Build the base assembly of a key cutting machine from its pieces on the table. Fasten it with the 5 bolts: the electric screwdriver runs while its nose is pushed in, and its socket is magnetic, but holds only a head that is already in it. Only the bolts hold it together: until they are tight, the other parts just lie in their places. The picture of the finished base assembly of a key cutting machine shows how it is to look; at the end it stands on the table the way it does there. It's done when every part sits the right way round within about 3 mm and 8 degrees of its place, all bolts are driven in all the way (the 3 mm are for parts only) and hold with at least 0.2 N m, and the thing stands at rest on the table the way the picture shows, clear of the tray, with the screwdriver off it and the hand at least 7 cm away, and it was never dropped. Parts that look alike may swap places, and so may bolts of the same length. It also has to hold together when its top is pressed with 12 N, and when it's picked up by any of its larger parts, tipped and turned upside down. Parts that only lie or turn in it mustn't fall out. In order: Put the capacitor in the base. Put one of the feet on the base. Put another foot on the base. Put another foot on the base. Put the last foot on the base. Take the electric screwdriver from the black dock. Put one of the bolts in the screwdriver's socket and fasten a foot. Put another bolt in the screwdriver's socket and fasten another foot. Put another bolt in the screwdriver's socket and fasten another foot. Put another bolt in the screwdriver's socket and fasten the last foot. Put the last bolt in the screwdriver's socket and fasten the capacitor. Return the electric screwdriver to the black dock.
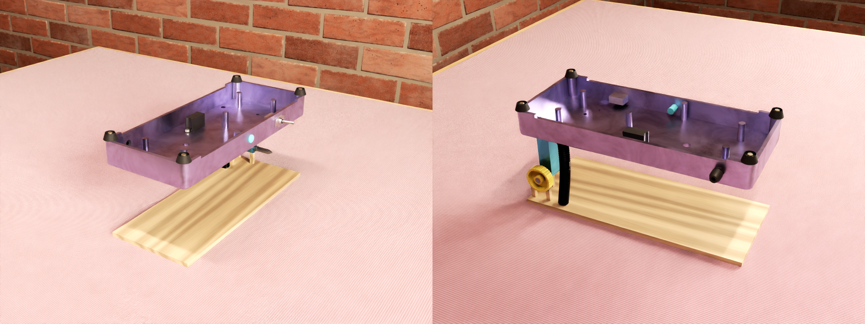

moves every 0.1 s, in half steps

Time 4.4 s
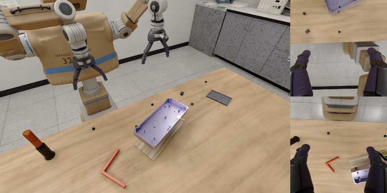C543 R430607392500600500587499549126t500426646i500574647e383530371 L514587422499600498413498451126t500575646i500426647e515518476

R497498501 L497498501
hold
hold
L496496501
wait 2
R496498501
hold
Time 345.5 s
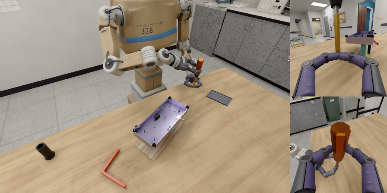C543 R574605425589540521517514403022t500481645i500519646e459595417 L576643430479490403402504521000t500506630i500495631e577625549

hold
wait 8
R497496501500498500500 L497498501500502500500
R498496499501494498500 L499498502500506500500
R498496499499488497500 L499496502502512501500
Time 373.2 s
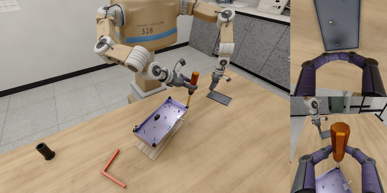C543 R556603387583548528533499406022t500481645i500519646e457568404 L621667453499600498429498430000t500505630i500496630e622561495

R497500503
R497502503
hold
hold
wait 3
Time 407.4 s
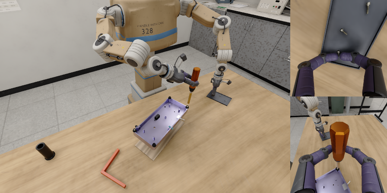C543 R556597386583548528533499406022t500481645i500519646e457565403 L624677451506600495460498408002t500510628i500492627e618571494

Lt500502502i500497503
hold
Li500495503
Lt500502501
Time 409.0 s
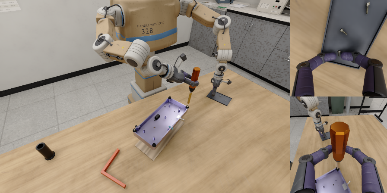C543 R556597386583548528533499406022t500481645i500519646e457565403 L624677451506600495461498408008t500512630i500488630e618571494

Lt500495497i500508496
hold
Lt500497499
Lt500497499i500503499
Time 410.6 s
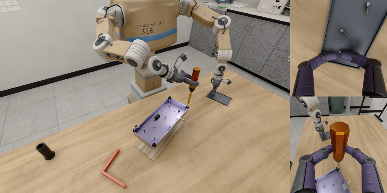C543 R556597386583548528533499406022t500481645i500519646e457565403 L624677451506600495461498408004t500510630i500490630e618571494

hold
Lt500496500i500505500
Lt500500499i500502499
Lt500498498i500505497
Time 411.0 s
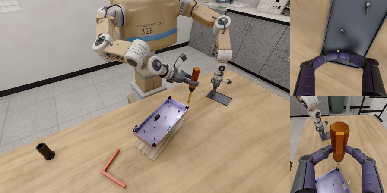C543 R556597386583548528533499406022t500481645i500519646e457565403 L624677451506600495461498408000t500507630i500493631e618571494

Lt500497497i500506496
Lt500495497i500507496
hold
hold
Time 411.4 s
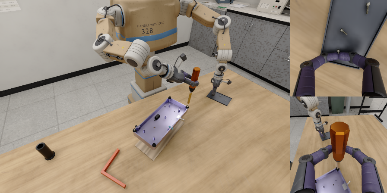C543 R556597386583548528533499406022t500481645i500519646e457565403 L624677451506600495461498408000t500507630i500493630e618571494

Li500508496
hold
Le496512501
hold
L499496504
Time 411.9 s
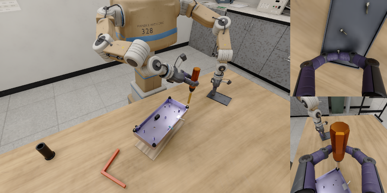C543 R556597386583548528533499406022t500481645i500519646e457565403 L624677451506600495460498408000t500507630i500493630e619572494

L499494504499498497500
L499492504
L499488504
L497486501
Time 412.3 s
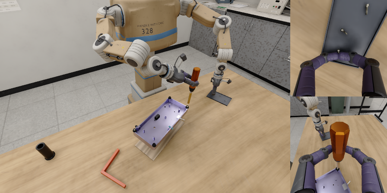C543 R556597386583548528533499406022t500481645i500519646e457565403 L624675451507600495461498408000t500507630i500494630e619571495

L497488501
hold
L499494504
hold
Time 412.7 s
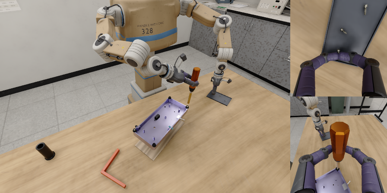C543 R556597386583548528533499406022t500481645i500519646e457565403 L624674451507600495461498408000t500507630i500494630e620570495

L499496502
hold
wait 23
Ri500461479
hold
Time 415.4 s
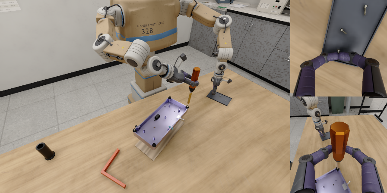C543 R556597386583548528533499406022t500481645i500519646e457565403 L624674451507600495461498408000t500507630i500494630e620570495

hold
Ri500461478
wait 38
Li500507495
R501494511 L499494504
R510492520 L499490504500498500500
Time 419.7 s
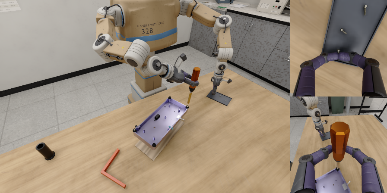C543 R556597387583548528533499406022t500481645i500519646e457565403 L624674451507600495461498408000t500507630i500494630e620570495

R522492536500502500500 L499482502499486502500
R535488553503502499500 L499478502499468502500
R547486568507506498500 L499476504499446502500
R560482580509510497500 L497478503501426503500
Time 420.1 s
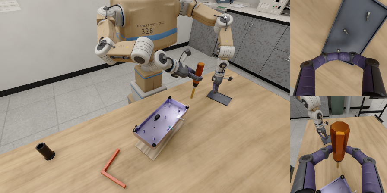C543 R563596396584547527531501405022t500481645i500519646e458570405 L624671451507600496483497402000t500507630i500494630e621569496

R561484583514514496500 L497482501501414503500
R560486582521516494500 L496482501501406503500
R549492570521516494500 L497482501500406500500
R535500555518514495500 L497482503500404500500
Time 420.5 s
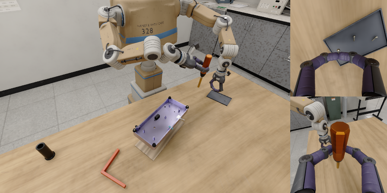C543 R577593412588542524521512403022t500481645i500519646e464580409 L623667451506600501546498411000t500507630i500494630e620571495

R517506531512510495500 L497482503503408499500
R505510516 L496482501503410499500
R498508506 L496482501503410499500
L494482500503410497500
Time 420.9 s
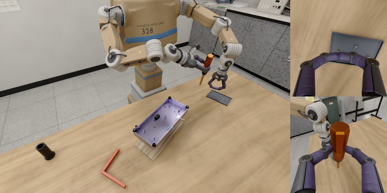C543 R580595416589539522517517403022t500481645i500520646e465585412 L622664451505600506591498458000t500507630i500494630e618572494

L494480500503408497500
L492478499503404499500e485486481
L490476499502404501500e491476482
L489472496502406501500e491474482
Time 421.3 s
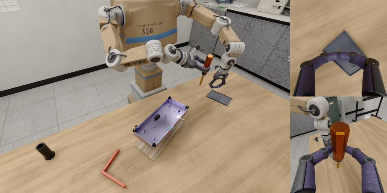C543 R580596416589539522517517403022t500481645i500520646e465585412 L621661449500600510597498523000t500507630i500494630e616570491

L487472494504404501500e490474484
Re501492496 L485472493503406503500e492476485
L482472492504406506500e495478490
L478470491504408508500e499478496
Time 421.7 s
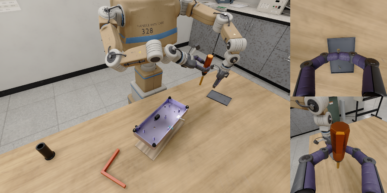C543 R580595416589539522517517403022t500481645i500520646e464585411 L618655446491599509561498579000t500507630i500494630e616565490

L478476491503416509500
L482478492501430511500e507490504
L483482494500444513500
L483482494498454512500
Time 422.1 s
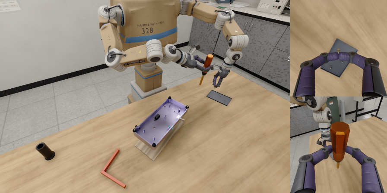C543 R580595416589539522517516403022t500481645i500520646e464584412 L615651443481598504513499599000t500507630i500494630e619562492

L482486496498460512500
L485488495499464510500
L485488495499468510500
L485488495497472510500t500498499i500505497
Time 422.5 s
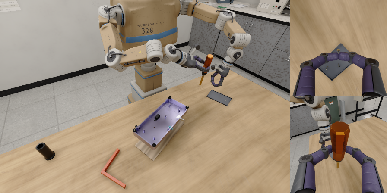C543 R580596416589539522517517403022t500481645i500520646e464584412 L612649441473596497486500599000t500506629i500494630e622564496

L486490498497474510500
L486490498494474511500
L487490496494476511500i500504497
L489492496495478509500
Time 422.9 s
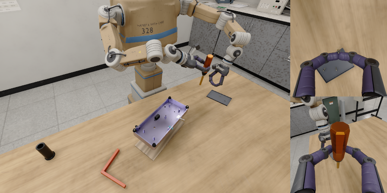C543 R580596416589539522517517403022t500481645i500520646e464584412 L610648440468594488468501595000t500506629i500494630e626566501

R497496501 L487492496495480509500
L486492498495480509500
L487490496493480508500
L487490496493482508500
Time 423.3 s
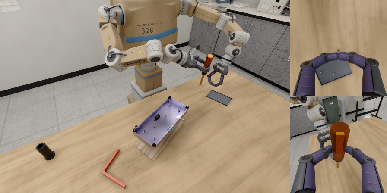C543 R580596416589539522517517403022t500481645i500520646e464584412 L608646438464591480455502589000t500506629i500494630e628569506

L489492496493484508500
L486492498493484510500i500505497
L489492496493484508500
L489492496493484508500
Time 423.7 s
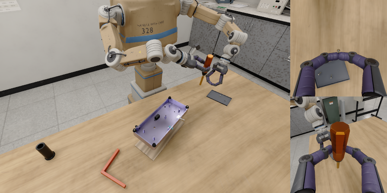C543 R580596416589539522517517403022t500481645i500520646e464584412 L606645437462588472444503583000t500506629i500494630e630571511

L487492496493484508500
L486494498491486508500
L489494496491486508500
L489492496491486510500
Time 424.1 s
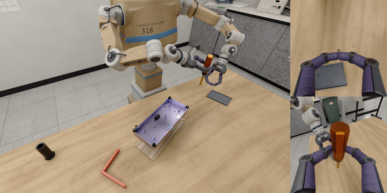C543 R580596416589539522517517403022t500481645i500520646e464584412 L604644436461584463435504576000t500506629i500494630e632574516

L487492496491484510500
L487492496491486508500
L489494496491486508500
L489496496489488507500
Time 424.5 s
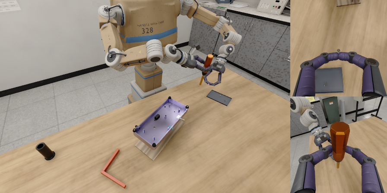C543 R580596416589539522517517403022t500481645i500520646e464584412 L602643434460579454428504569000t500506629i500494630e633578521

L489494496489488507500
L489492496490488505500
L489494496492490506500
L489494496492490506500
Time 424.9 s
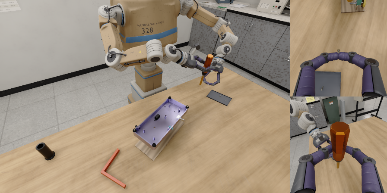C543 R580596416589539522517517403022t500481645i500520646e464584412 L600643433461574446422504562000t500506629i500494630e633580526

L487494496489490507500
L488494498489490507500
L489494496490490505500
L489494494490488505500
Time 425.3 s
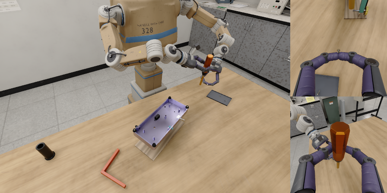C543 R580596416589539522517517403022t500481645i500520646e464584412 L599642432462568438417505556000t500506629i500494630e632583530

L487494496488490505500
L489494496488490505500
L489494496488490505500
L489494496488490505500
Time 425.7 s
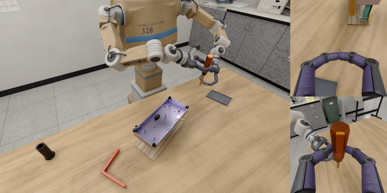C543 R580596416589539522517517403022t500481645i500520646e464584412 L597641431464562430413506549000t500506629i500494630e631587534

L489496496488490505500
L489496496488490505500
L487496496488490505500e496514507
L489494494488490505500
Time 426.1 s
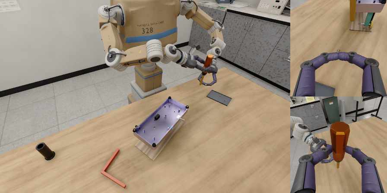C543 R580596416589539522517517403022t500481645i500520646e464584412 L595640430467555423410506543000t500506629i500494630e630590537

L489494496488490505500
L488494498488492505500
L489496496488492505500
L489496494488492505500
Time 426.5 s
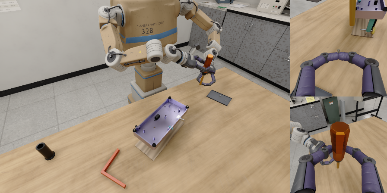C543 R580596416589539522517517403022t500481645i500520646e464584411 L593640429471547417407506537000t500506629i500494630e629593539

L487496496486492504500
L487496496487492502500
L489494496487492502500
L489494496486492504500
